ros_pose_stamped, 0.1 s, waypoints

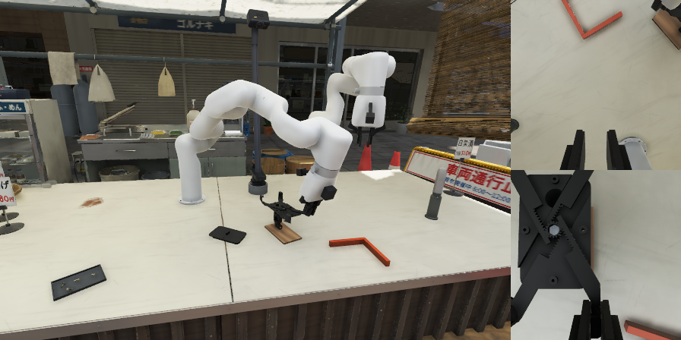R 486 79 130, -31 -10 -95, -30 95 0, 8. L 400 300 340, 0 -1 -100, -50 -87 0, 20. Camera 1206 -245 491, -94 18 -29, 18 98 2
right_pose: {position: {x: 0.4858, y: 0.0793, z: 0.1301}, orientation: {x: 0.150, y: -0.975, z: 0.027, w: 0.163}}
right_gripper: {position: 0.0081}
left_pose: {position: {x: 0.3999, y: 0.3001, z: 0.3399}, orientation: {x: 0.966, y: -0.257, z: 0.002, w: 0.002}}
left_gripper: {position: 0.0200}

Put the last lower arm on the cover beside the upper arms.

right_pose: {position: {x: 0.4866, y: 0.0787, z: 0.1296}, orientation: {x: 0.151, y: -0.975, z: 0.026, w: 0.163}}
right_gripper: {position: 0.0002}
left_pose: {position: {x: 0.4002, y: 0.2996, z: 0.3401}, orientation: {x: 0.966, y: -0.257, z: 0.002, w: 0.002}}
